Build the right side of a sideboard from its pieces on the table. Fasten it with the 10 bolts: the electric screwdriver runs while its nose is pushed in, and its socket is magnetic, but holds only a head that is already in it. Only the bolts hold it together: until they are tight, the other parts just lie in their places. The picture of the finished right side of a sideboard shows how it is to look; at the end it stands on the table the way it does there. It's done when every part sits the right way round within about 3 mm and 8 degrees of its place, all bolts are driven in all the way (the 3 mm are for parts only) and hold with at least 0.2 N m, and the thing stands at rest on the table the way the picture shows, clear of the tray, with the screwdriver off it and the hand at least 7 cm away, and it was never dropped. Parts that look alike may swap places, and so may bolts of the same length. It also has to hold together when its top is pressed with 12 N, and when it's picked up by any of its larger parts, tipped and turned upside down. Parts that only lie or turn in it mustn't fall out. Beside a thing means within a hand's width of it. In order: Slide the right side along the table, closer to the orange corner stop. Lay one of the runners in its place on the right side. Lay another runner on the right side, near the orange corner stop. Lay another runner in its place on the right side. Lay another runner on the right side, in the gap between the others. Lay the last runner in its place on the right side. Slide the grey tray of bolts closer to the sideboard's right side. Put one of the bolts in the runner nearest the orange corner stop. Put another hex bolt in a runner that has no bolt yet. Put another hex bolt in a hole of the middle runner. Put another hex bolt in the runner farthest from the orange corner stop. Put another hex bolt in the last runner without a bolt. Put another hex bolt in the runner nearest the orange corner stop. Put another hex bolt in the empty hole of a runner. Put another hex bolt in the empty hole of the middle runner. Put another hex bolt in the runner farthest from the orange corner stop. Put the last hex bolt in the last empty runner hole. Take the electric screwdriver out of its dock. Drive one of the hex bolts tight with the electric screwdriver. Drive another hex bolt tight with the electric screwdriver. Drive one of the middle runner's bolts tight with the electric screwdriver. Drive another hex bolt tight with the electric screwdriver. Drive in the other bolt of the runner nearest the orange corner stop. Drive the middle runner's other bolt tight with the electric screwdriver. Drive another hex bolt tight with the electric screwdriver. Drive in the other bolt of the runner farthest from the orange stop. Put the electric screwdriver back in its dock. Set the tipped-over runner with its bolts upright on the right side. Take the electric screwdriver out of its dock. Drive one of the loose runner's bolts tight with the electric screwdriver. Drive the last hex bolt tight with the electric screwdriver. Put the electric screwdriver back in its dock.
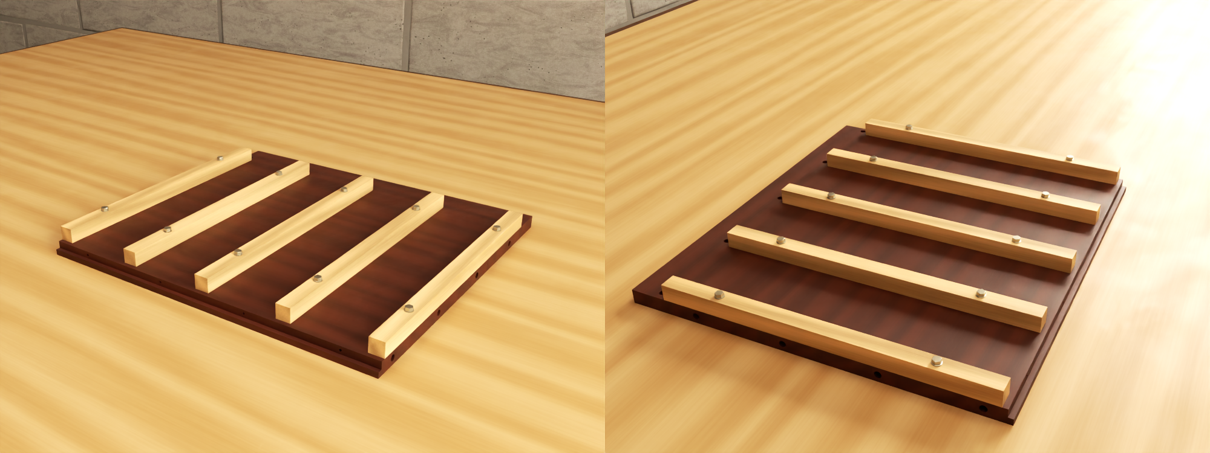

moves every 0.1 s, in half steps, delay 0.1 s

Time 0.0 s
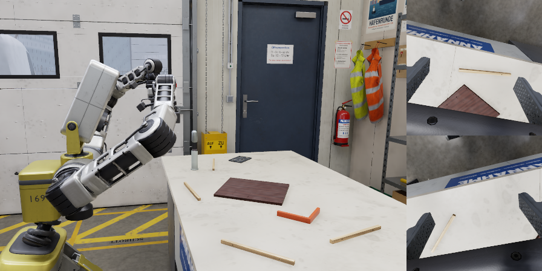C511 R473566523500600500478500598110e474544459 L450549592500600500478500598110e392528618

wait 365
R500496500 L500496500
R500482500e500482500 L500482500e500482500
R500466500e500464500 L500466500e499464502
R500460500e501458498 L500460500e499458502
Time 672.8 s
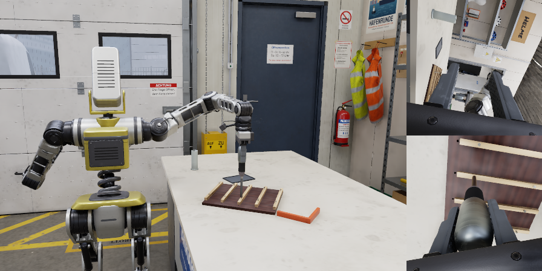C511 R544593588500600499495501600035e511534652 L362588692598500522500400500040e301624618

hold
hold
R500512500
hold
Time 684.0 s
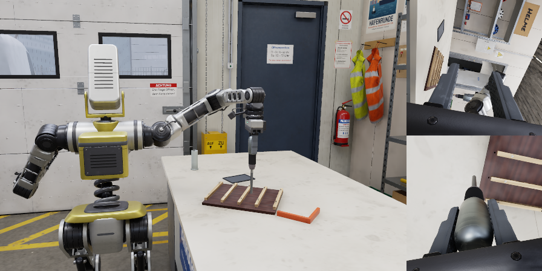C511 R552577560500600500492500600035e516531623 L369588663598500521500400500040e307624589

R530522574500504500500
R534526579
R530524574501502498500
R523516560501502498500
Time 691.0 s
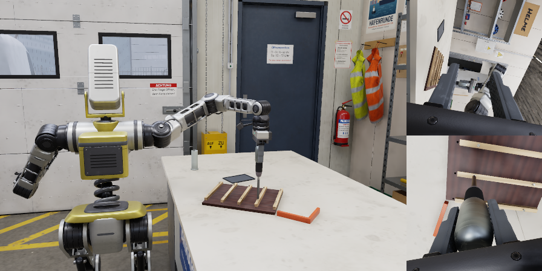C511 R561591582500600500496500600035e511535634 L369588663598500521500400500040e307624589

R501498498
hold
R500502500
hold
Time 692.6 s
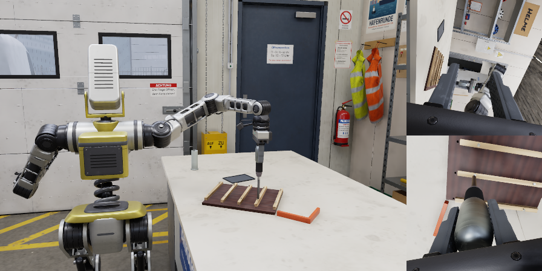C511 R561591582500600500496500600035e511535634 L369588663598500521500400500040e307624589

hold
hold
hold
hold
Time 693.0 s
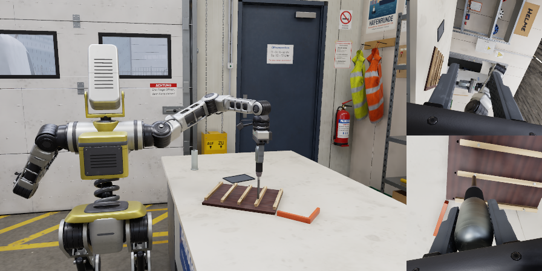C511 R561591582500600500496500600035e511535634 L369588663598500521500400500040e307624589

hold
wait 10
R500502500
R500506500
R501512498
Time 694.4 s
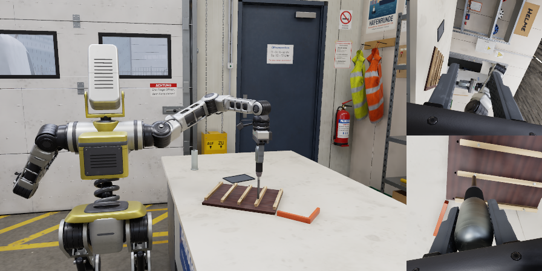C511 R561591582500600500496500600035e511535634 L369588663598500521500400500040e307624589

R501512498
R501510498
hold
R500502500
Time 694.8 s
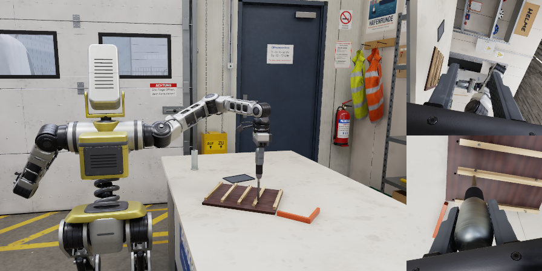C511 R561593582500600500496500600035e512536634 L369588663598500521500400500040e307624589

R500508500
R500510500
R500510500
R500510500
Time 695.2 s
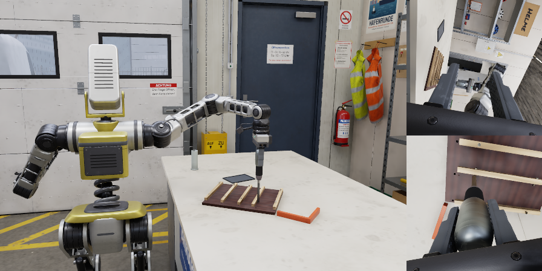C511 R562595582500600500496500600035e512536634 L369588663598500521500400500040e307624589

R500510500
R498506499
hold
R500506500
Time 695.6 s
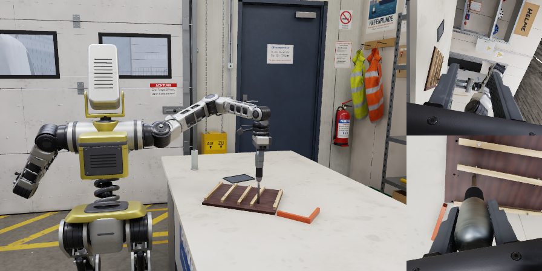C511 R561597582500600500496500600035e512537634 L369588663598500521500400500040e307624589

hold
hold
R500508500e505518504
R500506500
R500500500500498500500
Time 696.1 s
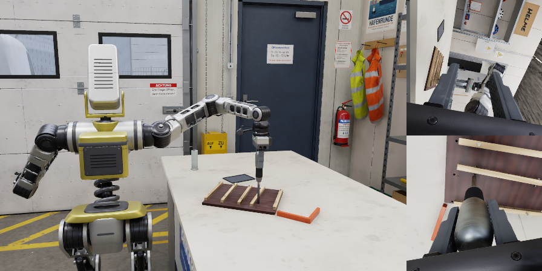C511 R561597582500600500496500600035e512538634 L369588663598500521500400500040e307624589

R497494500502496501500
R497494500500494503500
R500484500499494502500
R500460500500496500500
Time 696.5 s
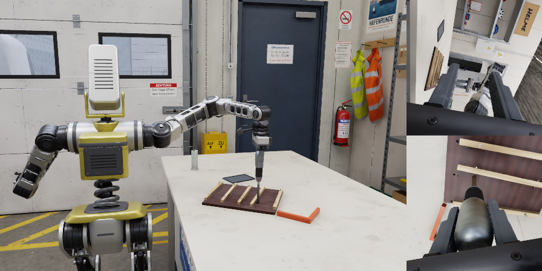C511 R561596582500600500493500600035e512539635 L369588663598500521500400500040e307624589

R500452500
R498472499
R500492500
hold
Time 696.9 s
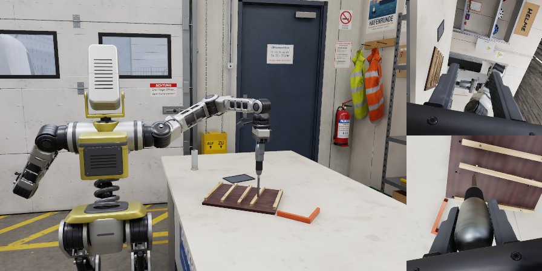C511 R561589582500600500491500600035e512537634 L369588663598500521500400500040e307624589

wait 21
R499496502
R501494506
R501490511
R501488514
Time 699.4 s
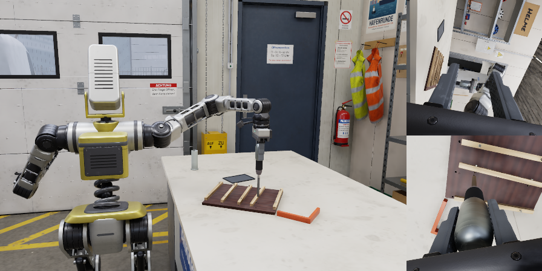C511 R561589582500600500491500600035e512537634 L369588663598500521500400500040e307624589

R501488514
R501488514
R501490511
hold
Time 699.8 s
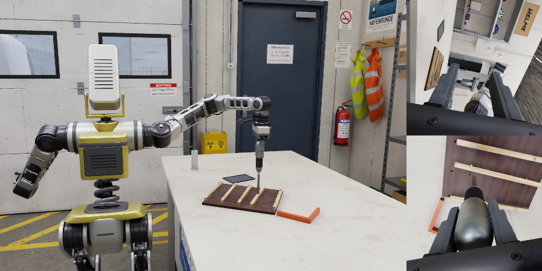C511 R562587585499600500491500600035e511536636 L369588663598500521500400500040e307624589

hold
hold
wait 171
R504498498
R511498496
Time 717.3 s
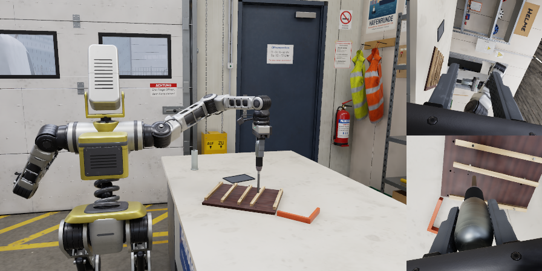C511 R562586586500600500491500600035e510536636 L369588663598500521500400500040e307624589

R525500492
R541500487
R552498483
R555498480
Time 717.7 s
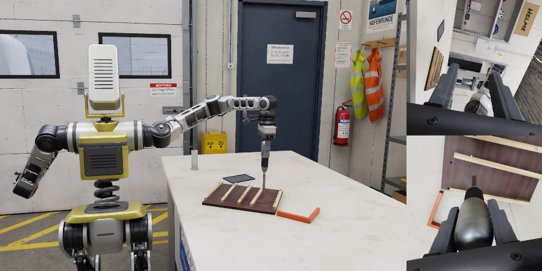C511 R569586584499600500491500600035e514538632 L369588663598500521500400500040e307624589

R551498482500500497500
R537498486
R522498492
R510498498500500500500
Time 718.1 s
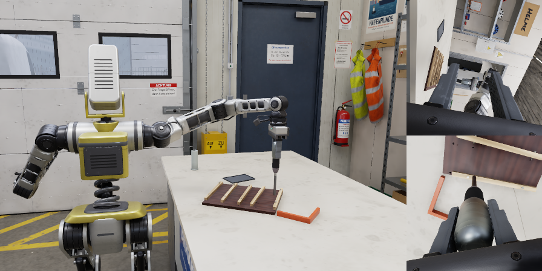C511 R579586580500600500491500600035e521541623 L369588663598500521500400500040e307624589

hold
hold
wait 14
R498498499
R498502493
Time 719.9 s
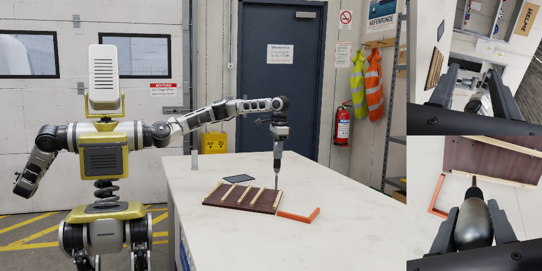C511 R580586580500600500491500600035e521542622 L369588663598500521500400500040e307624589

R498506490
R497506487
R497506487
R497506487
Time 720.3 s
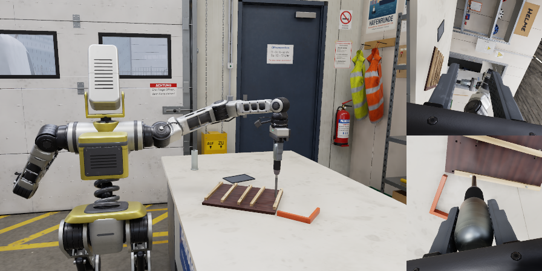C511 R579588578500600500491500600035e522542621 L369588663598500521500400500040e307624589

R499506489
R501506493
R501506498
hold
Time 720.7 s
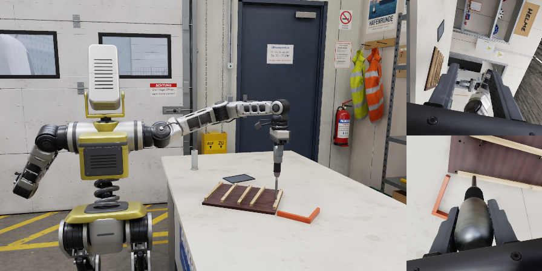C511 R579590576500600500491500600035e523543620 L369588663598500521500400500040e307624589

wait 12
R498498499
R498500499
hold
R500502500
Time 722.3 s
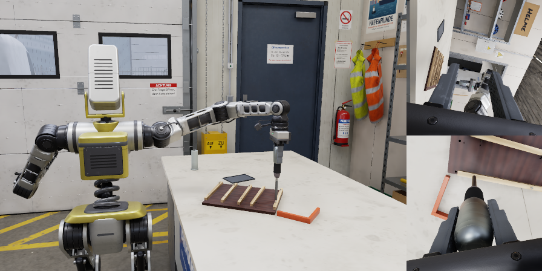C511 R579590576500600500491500600035e523543620 L369588663598500521500400500040e307624589

hold
R497502500
R497502500
R500502500
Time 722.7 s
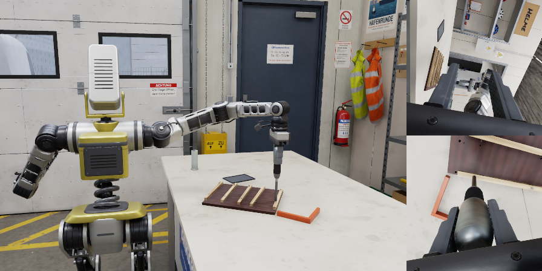C511 R579591576500600500491500600035e523543620 L369588663598500521500400500040e307624589

hold
R500504500
R500506500
R500498500
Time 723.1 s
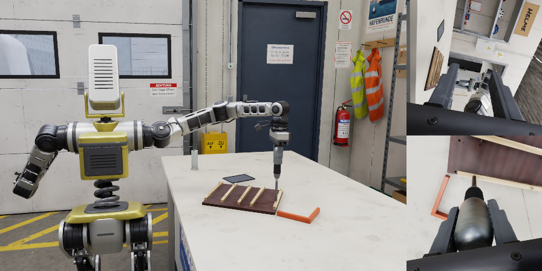C511 R579591576500600500491500600035e523543620 L369588663598500521500400500040e307624589

hold
hold
hold
hold
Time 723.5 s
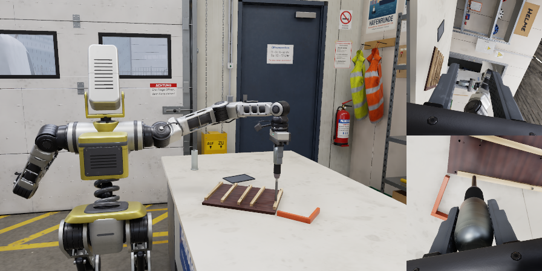C511 R579591576500600500491500600035e523543620 L369588663598500521500400500040e307624589

hold
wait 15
R498502499
R498506499
R500508500
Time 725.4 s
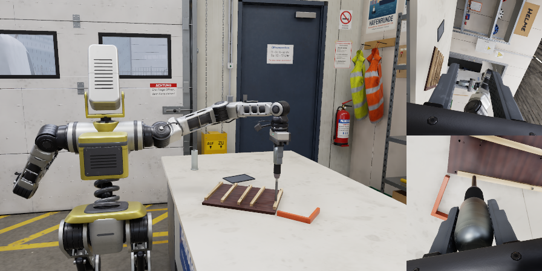C511 R579591576500600500491500600035e523543620 L369588663598500521500400500040e307624589

R500508500
R500508500
R498508499
R498510499
